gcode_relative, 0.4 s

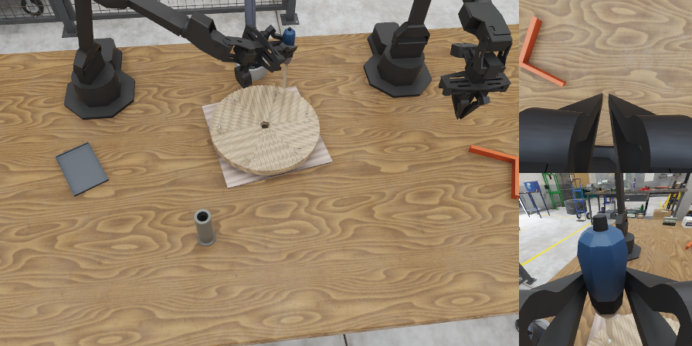R 148 86 980, -40 85 -35, 90 43 0, 31. L 400 469 957, 10 0 -100, -1 -100 -1, 6. Camera 1031 -111 1744, -54 8 -84, 11 99 2

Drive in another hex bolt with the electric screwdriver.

T1 G91 G1 X-0.8 Y-1.7 Z-3.3 A0.0 B-0.5 C0.3 S21.2
T2 G91 G1 X0.0 Y0.0 Z0.0 A0.0 B0.0 C0.0 S6.3
